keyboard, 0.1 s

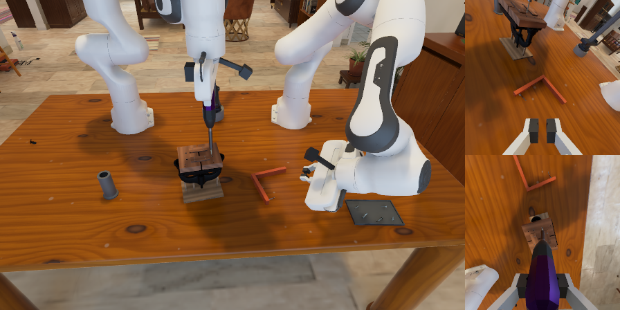R -58 323 639, 0 100 -1, -3 -1 -100, 32. L 214 522 565, -66 50 56, 40 -40 83, 9. Camera 669, 1 63 78, 100 -1 0

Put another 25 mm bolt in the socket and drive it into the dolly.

R> f2 w1 x9 L> d11 f4 s2 q1 l4
